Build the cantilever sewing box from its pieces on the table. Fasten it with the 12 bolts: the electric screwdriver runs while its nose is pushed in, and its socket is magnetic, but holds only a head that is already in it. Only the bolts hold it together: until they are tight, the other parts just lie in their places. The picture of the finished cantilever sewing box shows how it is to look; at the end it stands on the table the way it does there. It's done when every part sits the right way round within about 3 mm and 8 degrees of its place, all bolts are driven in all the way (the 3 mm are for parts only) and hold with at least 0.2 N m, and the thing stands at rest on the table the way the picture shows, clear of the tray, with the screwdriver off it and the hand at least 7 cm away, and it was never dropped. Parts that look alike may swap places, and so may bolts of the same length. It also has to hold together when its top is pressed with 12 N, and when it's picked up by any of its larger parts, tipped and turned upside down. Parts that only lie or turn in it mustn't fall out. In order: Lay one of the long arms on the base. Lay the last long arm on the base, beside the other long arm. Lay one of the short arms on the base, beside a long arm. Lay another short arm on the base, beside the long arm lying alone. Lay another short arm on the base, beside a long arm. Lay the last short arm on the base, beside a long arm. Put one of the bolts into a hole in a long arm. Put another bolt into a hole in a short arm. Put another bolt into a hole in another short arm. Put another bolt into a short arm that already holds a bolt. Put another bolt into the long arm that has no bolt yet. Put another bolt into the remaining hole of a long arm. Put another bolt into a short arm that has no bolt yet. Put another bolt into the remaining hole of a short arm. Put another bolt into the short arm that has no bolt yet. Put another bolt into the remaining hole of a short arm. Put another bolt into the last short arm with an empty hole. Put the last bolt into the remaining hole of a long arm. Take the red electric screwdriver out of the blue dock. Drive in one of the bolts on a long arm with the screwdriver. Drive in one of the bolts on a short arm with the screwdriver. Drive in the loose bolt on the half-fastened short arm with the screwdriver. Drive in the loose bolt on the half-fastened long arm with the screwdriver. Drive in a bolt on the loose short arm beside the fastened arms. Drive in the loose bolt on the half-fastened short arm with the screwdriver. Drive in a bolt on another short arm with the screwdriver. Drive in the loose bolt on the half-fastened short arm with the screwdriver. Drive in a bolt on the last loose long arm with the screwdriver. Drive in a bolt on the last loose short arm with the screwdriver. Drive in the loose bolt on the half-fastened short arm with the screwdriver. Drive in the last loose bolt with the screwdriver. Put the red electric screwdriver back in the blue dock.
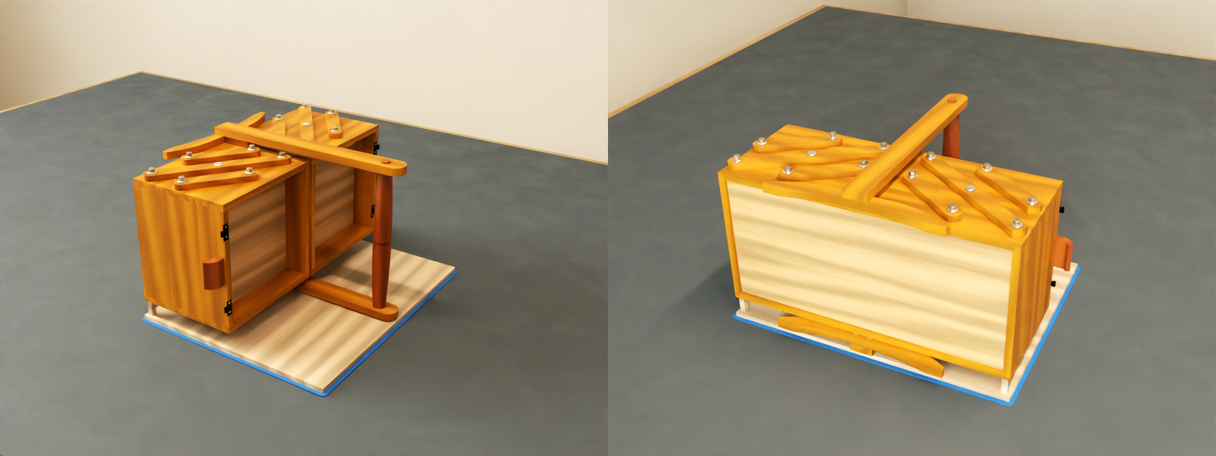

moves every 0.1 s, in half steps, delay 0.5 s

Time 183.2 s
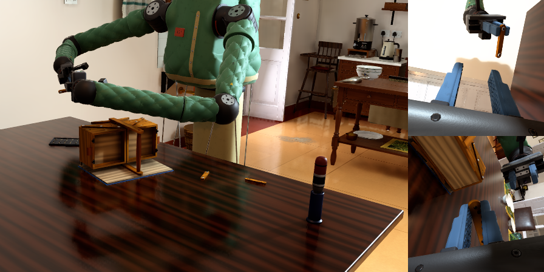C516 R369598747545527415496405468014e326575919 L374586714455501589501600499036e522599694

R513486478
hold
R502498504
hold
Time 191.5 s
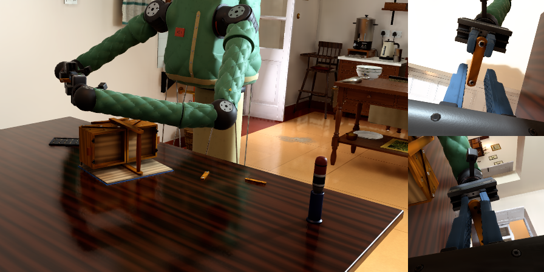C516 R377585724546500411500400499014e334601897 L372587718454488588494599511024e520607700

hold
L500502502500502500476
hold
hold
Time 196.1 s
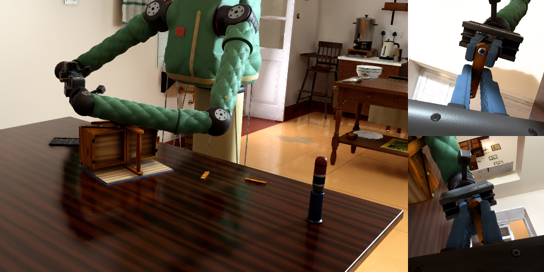C516 R377585724546501411500400499014e335601897 L370585723455477586489597520013e516615708

R490504537500500502500 L502502500
R491516560505500511500e489468556 L512508486
R497530577513498523504 L524514469498500498500
R504540582519496538500 L538526447481498494500
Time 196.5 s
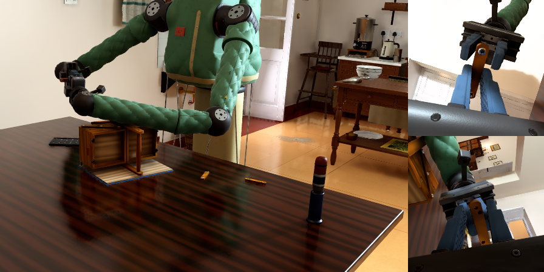C516 R377585724546500411500400500028e335602897 L370585723455477586489597520013e516615708

R511546577524494547500 L549530436461498491500
R513546575526492551500 L553520435444500487500
R513544577528490551500 L546516450438500483500e533406425
R514548583530486551500 L543514455434502484500
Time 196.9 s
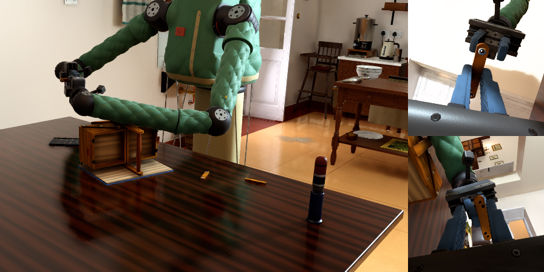C516 R375587732546503411503400498028e335599905 L370585723455477587489597520013e516615708

R516552579530482549500 L541520453431504482500
R517558574530480549500 L540524451431506480500
R518558566532478547505 L538524451435508480500
R518556564534476544500 L538524451437510479500
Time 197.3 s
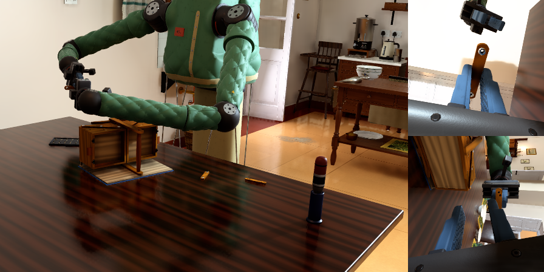C516 R376597748544530416533407484032e325574918 L378592710454501589495600496013e525606698

R520556566533472542500 L538524449435512480500
R520556566535470540497 L538524451435512478500e490424471
R518558566535470538500 L539524453437514477500
R520562566537468536500 L540526451437514475500
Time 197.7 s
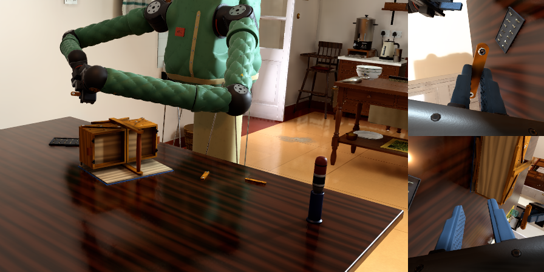C516 R379608765536562430566430473032e324564924 L387596700459549577507586449013e532586685

R520562562538466534500 L539530455440514473500
R521562560540468529500 L535532457449512476500
R521566560540468527500 L533538458459512479500
R519566554533474520500 L528540466474508487500
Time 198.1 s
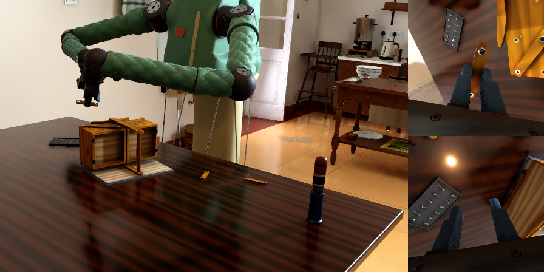C516 R382621779525585453588460475037e323564922 L394602689474583549512553416013e534570678

R518566548524482513500 L521536477e496502502
R514558535513490507500 L513524490
R511546521 L506508499500500500500
R505526509
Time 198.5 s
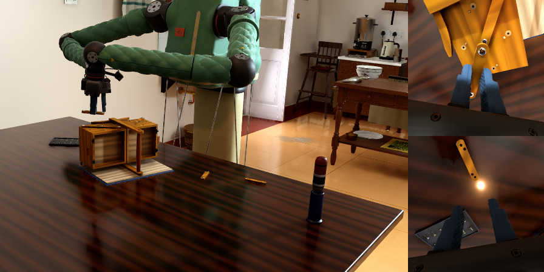C516 R385634792510598482599488490034e322569914 L402608679494599511508511401013e532559675

hold
hold
hold
hold
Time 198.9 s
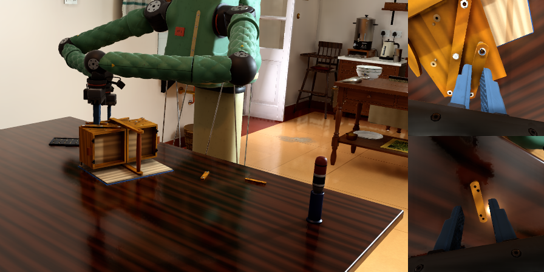C516 R387648802500600500600500503034e323575909 L406616673500600499505499400013e533558675

hold
hold
hold
hold
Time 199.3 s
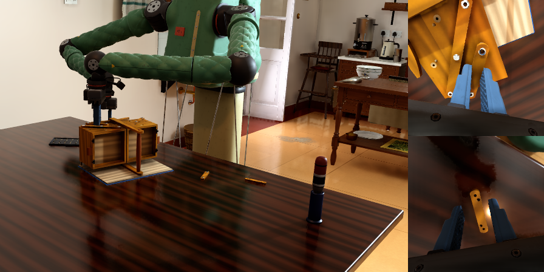C516 R388651803500600500600500503034e324576910 L406616674500600499505499400013e533558675

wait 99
L504500500
L502506500
L502512500
L502512500
L502510500
L502508502
L504506502
hold
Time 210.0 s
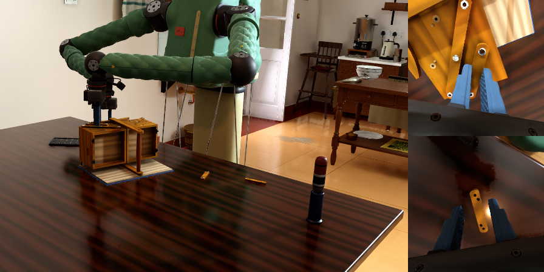C516 R388651803500600500600500503034e324576910 L406617674500600499505499400013e533558675

L502500500
L502500500
L504500502
hold
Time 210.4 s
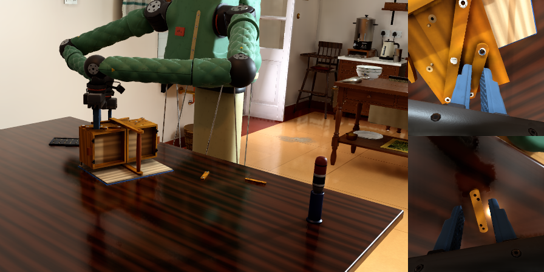C516 R388651803500600500600500503034e324576910 L405620674500600499505499400013e533560675

L504500502
hold
L502498502
L502500502
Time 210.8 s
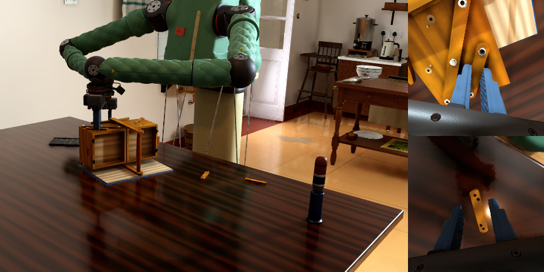C516 R388651803500600500600500503034e324576910 L406620673500600499505499400013e533560675

hold
L504500500
hold
hold
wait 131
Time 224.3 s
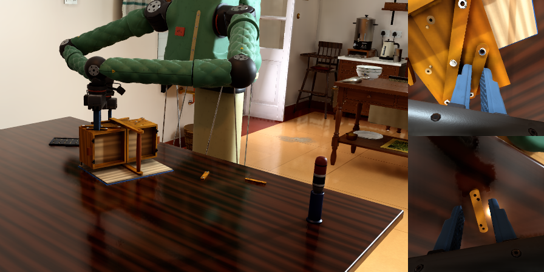C516 R388651803500600500600500503034e324576910 L406621674499600499505499400013e533560675

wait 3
R502500500500500500491
R504516502
R504534503
R502538504
R502532504
R504518502
hold
hold
R502498500500500502475
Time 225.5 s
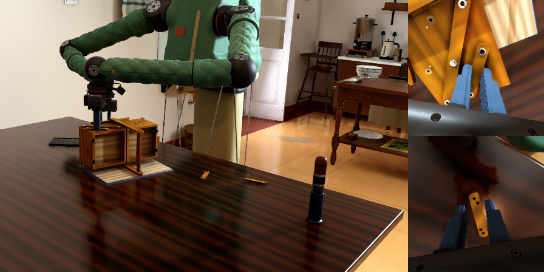C516 R388655803500600500600500503025e324577910 L406621674499600499505499400013e533560675

hold
R502498502500500500500
hold
hold
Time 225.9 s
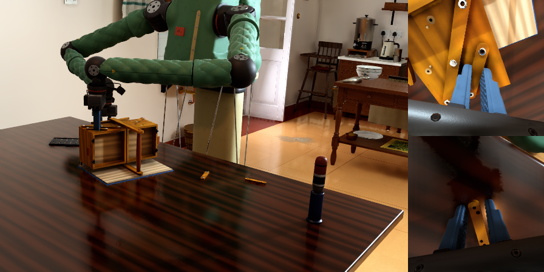C516 R388660804500600500600500503025e325579910 L406621674499600499505499400013e533560675

R502498500
hold
hold
hold
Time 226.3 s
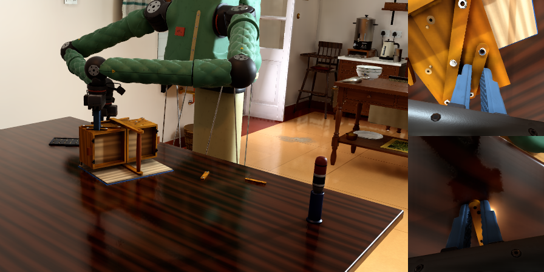C516 R388660804500600500600500503014e325579910 L406621674499600499505499400013e533560675

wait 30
L504500502500500500514
L504500502500500500507
hold
R502484498 L503484506
R503460494 L501462510502498500500
R504434481495504495500 L501440526509492509500
R504416469490508485500 L502428548517484522500
R507408461483514474500 L503428562528478531500e549516502
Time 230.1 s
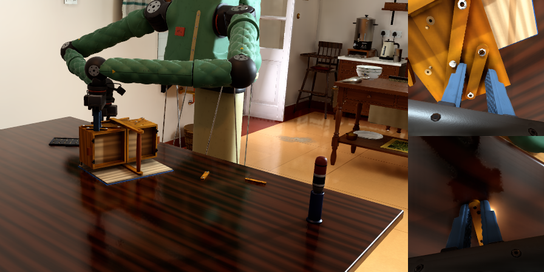C516 R388660804500600500600500503014e325579910 L406621673499600499505499400027e533561675

R507406457478518464500 L502434566537472538505
R509412457475520459500 L500442564541470539500
R506410453474520455500 L498444567545472539508
R506410451474520453500 L496446569549474536500e555548520
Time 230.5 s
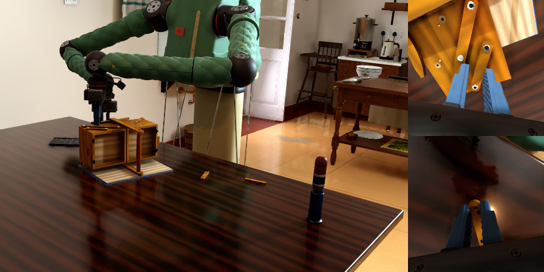C516 R388653802502600499600498502014e324577909 L406614676497600502508502400020e534559675

R508414449476520453500 L496448565548474534503
R508414449478520450500e500484516 L496446569552476534500
R508416451480518450500 L498448567554480532500
R508412449480516448500 L498448571556482531500
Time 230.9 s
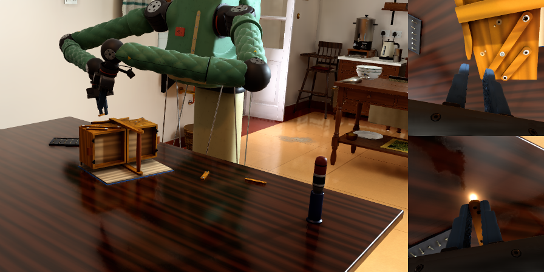C516 R389634793523596483597475492014e322569915 L405601690471593522522529407024e547564676

R510414448482514448500 L498450571556482531505
R512416446482514448500 L496452571556486529500
R511414444484512448500 L495452571558490529500
R511412444483510446500 L493452573556492528500
